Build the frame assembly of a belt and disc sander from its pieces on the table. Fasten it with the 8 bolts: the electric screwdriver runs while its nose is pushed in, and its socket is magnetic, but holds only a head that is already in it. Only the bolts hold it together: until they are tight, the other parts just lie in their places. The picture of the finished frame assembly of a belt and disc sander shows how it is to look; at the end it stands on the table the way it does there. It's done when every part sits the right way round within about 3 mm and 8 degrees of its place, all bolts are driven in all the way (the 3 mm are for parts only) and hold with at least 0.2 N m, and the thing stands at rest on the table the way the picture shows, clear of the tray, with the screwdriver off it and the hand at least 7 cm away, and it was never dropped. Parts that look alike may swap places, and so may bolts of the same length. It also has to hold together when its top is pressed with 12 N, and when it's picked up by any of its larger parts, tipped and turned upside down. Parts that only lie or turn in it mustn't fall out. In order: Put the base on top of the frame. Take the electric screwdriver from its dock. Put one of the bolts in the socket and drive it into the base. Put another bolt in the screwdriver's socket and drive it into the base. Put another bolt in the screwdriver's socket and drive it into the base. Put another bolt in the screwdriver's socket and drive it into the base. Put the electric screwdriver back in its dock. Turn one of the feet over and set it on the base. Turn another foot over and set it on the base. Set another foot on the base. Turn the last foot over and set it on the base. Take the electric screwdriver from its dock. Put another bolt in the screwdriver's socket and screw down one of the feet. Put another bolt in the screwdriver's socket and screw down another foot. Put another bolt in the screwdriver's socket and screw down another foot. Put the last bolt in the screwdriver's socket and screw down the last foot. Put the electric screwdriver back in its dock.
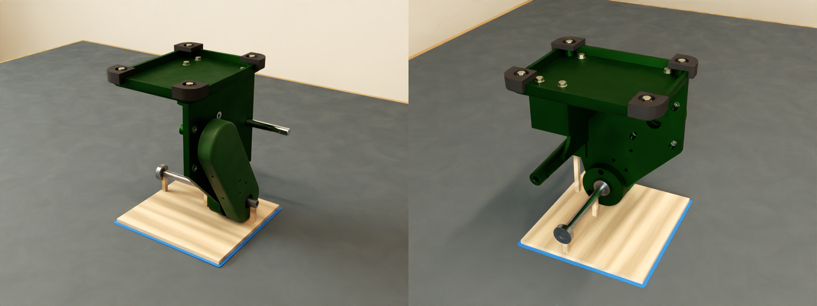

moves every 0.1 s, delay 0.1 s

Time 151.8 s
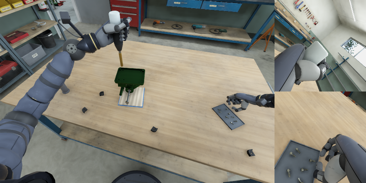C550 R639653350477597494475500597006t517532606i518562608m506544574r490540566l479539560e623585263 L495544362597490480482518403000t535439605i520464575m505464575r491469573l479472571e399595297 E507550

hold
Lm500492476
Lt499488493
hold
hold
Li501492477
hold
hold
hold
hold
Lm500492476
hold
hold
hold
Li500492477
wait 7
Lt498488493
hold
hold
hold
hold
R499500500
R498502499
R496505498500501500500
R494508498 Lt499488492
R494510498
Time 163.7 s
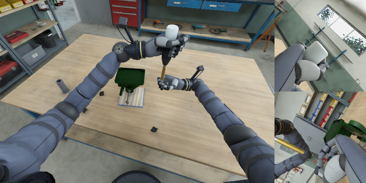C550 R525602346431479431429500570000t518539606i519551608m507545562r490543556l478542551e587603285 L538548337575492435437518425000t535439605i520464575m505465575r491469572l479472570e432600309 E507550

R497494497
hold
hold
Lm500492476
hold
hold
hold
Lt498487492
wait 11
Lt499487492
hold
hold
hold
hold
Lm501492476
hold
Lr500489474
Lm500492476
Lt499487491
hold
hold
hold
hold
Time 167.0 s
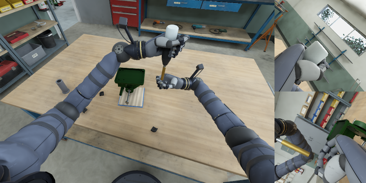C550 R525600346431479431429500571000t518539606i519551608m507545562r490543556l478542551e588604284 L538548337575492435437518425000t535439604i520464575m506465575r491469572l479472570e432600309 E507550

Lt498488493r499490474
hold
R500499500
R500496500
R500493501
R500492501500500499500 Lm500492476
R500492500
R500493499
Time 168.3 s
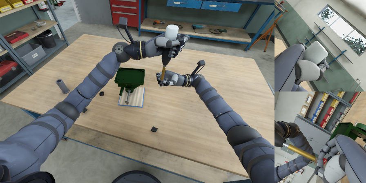C550 R524596346431479431429501571000t518539606i519551608m507545562r490543556l478542551e589602285 L538548337575492435437518425000t535439604i520464575m505465575r491469572l479472570e432600309 E507550

R500499498 Lt499488493
R500498498
hold
R501498500
hold
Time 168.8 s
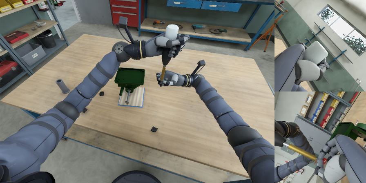C550 R524596346431479431429501571000t518539606i519551608m507545562r490543556l478542551e589603284 L538548336575492435437518425000t535439605i520464575m505465575r491469572l479472570e432600309 E507550

R500498500i503486489
R499498500
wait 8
Li501492477m500492476
hold
R500499499500505500500 L501500501500495500500
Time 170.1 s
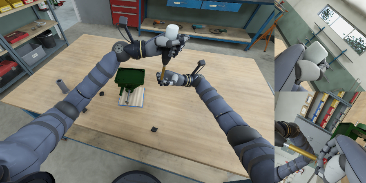C550 R524595346431479431429501571000t517539606i519552608m507545562r490543556l478542551e589602284 L538548337575493435437518425000t535439605i520464575m505465575r491469572l479472570e432599309 E507550

R500498499500511500500 L503500503500489500500
R501498498501515500500 L503499503500486500500t498488492
R501498498501516500500 L503499504500484500500
R500499498500515500500e515509475 L503500505500484499500
R501499498500514500500 L502500504500486499500e493498499
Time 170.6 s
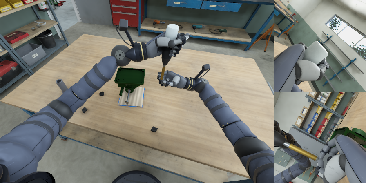C550 R524595347418480446445500583000t517539606i519552608m507545562r490543556l478542551e595608275 L540548339587493451453518414000t535439604i520464575m505465575r491469572l479472570e425597309 E507550

R501499498500515500500 L502500503500487500500t499488493m500492476
R501499498500515500500 L503500503500485500500i500492477
R501500499500515500500 L502499505500484499500
R500500499500516500500 L501498506500484499500
R500500499500516500500 L501498507499484500500
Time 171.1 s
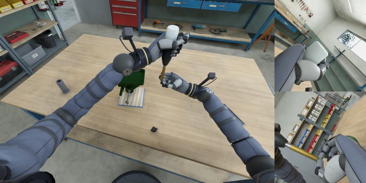C550 R524595347407479471470500595000t517539606i519552608m507545562r490543556l478542551e600612262 L541548343597492476478519404000t535439605i520464575m505465575r491469572l479472570e431606304 E507550

R500500498500516500500 L500498506499483500500e535521480
R500500498500512500500 L500498504500487500500m500492476
R501500499 L500498502500494500500
Rt503513493
hold
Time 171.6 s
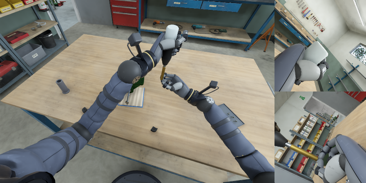C550 R524595348402480493493500600000t517539606i519552608m507545562r490543556l478542551e601615253 L541548347600492499501519402000t535439605i520464575m505465574r491470572l479472570e445615295 E507550

hold
hold
hold
hold
hold
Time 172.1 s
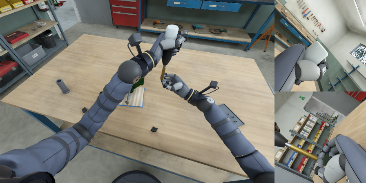C550 R524595347402480493493500600000t518539606i519551608m507545562r490543556l478542551e602615253 L541548347600491499501519402000t535439605i520464575m505465574r491470572l479472570e445615295 E507550

hold
hold
hold
hold
hold
hold
hold
hold
Li501492477
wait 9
Rt501507497i501492495
Rt500501500i500499500
Rt500498500i499501500
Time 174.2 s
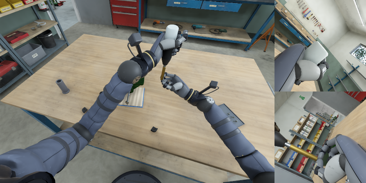C550 R525595348402480493493500600000t518538607i523551609m507545562r490543556l478542551e602615253 L541548346600491499501518402000t535439605i520464574m505465574r491470572l479472570e446615295 E507550

Rt500497500i497503500
Rt500495500i499504500 Ll499489475
Rt500493500i499509500m500499503r500499502l500499501
Rt499497500i498508500m500499506r500497503l500499503 L500499499
Rm499500507r500499505l500499503 Lt499488492
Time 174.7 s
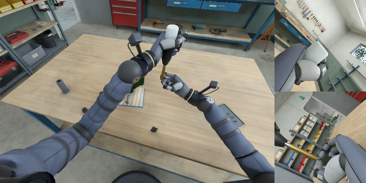C550 R524595347402480493493500600005t518532606i519560608m507544565r490542558l478541552e602615253 L541548347600491499501519402000t535439605i520464574m505465574r491470572l479472570e445615295 E507550

Ri499502500m499500506r500499503l501499506
Rm500500506r500500502l501499505
Rm500499504r500500502
Rm500500503r500500502l500499502
R502502500r500500502
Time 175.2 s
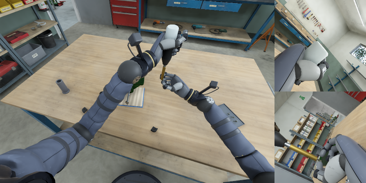C550 R524595347402480493493500600005t517533607i518562608m506543573r490541562l479540558e602615253 L541548346600491499501519402000t535439604i520464574m505465574r491470572l479472570e445615295 E507550

R505506500m500500501r500500502l500500501 Lt499489493
R508512500t500499500i500501500r500500502l500500501 L496499501500499501500e494497504
R512517501500500499500r500500502 L490500504500498501500e484495507
R510517503500501494500r500500502 L478500510500496501500e472492508
R503513506501501487500i500500499 L463500518500493501500t499489494e466493504
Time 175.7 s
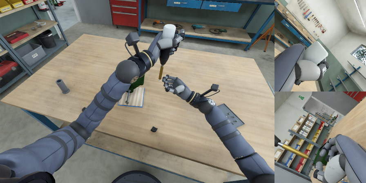C550 R529601348402481493493500600006t517532607i518563608m506543574r490541565l478539560e600616251 L538548348600492502503518402000t535439604i520464574m505465574r491470572l479472570e442614296 E507550

R496509508501500483500r500499501 L455498521500491500500
R493507508501500481500e522475518 L453498522499491500500i500491477e469497497
R493505508501500481500 L454500522499491501500
R493504508501500481500 L455502521500491501500
R492504508501501481500 L456508521500491501500l500489474
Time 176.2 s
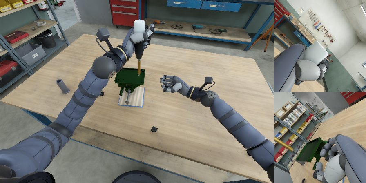C550 R526607353402518493493501600006t517532607i518563608m506543574r490540566l478539560e612602261 L511548362598492520521518404000t536439605i519464574m505465574r491470572l479472570e422612294 E507550

R491504508502501481500 L457514521499491501500t498488493
R490504508502500480500 L465518517499493501500
R490503509501500480500 L480520510500496501500
R491503509501501481500 L493517504e493504489
R490503508501501481500 L499513500i501491477
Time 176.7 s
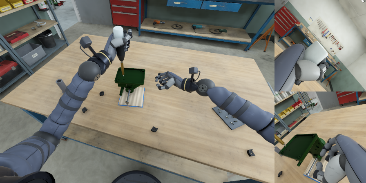C550 R522611358413549495494500600006t517532607i518563608m506543574r490540566l478539560e616588272 L496558370595492530531517406000t535439605i519465574m505465574r491470572l479472570e414614287 E507550

R490502507501501483500 L501507499
R492501506501501486500 L500502499
R495501504501500491500 Lt499488492l499488475
hold
R500500500500500499500 Ll499488476
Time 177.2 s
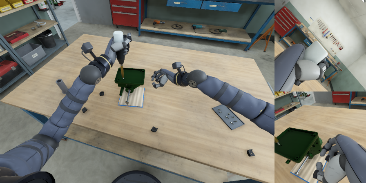C550 R518613361427569496495500600006t517532607i518563608m506543574r490540566l478539560e612583281 L496561370595492530531517406000t536437604i520465574m506466574r491471571l480474569e414615284 E507550

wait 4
Lr498488475
Lm499490476
Ll499488477
hold
hold
Lt498489492
hold
hold
